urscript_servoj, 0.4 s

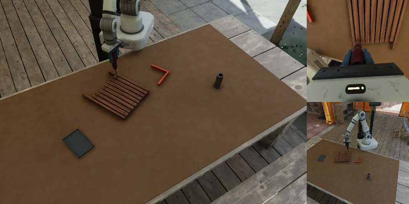R joints 87 14 132 0 35 -69, 80 -371 940, 0 0 -100, -30 -95 0, 34. Torso joints 495. Base. Camera 571 -1311 1849, -16 60 -78, 96 27 1
servoj([1.5181, 0.2373, 2.2955, -0.0001, 0.6074, -1.2088])
rq_move(176)
set_torso([0.495])
set_base([0.000, 0.000, 0.0000])

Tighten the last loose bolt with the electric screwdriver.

servoj([1.5171, 0.2480, 2.2982, -0.0032, 0.5953, -1.2048])
rq_move(255)
set_base([0.000, 0.000, -0.0002])
